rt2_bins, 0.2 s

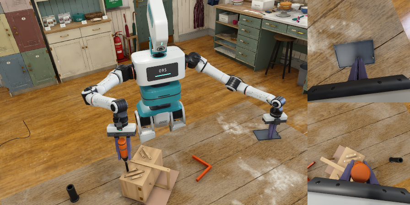R 610 -336 1020, 27 -8 -96, -31 -95 0, 37. L 484 602 775, 0 0 -100, 21 98 0, 2. Base. Camera 1455 -338 1854, -82 16 -55, 25 97 -8

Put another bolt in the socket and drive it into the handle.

0 128 128 127 128 128 128 254 128 128 128 128 128 128 255 128 128 128
